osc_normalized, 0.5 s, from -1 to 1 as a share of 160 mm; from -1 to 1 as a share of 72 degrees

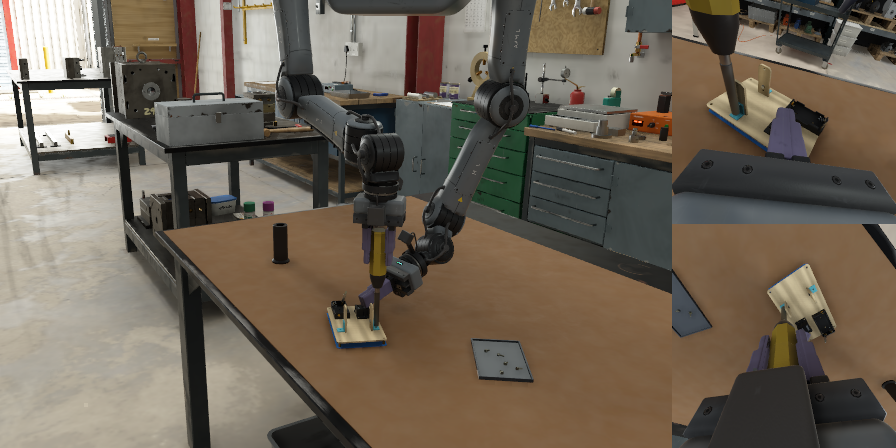R 297 61 171, -1 -1 -100, 13 -99 1, 32. L 236 19 49, 78 -52 -36, -55 -83 0, 0. Base. Camera 1417 395 594, -89 -34 -29, -36 93 1

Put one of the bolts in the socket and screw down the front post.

[-0.002, -0.003, -0.017, 0.000, 0.000, 0.000, 1.00, 0.000, 0.000, 0.000, 0.000, 0.000, 0.000, 1.00, 0.000, 0.000, 0.000]
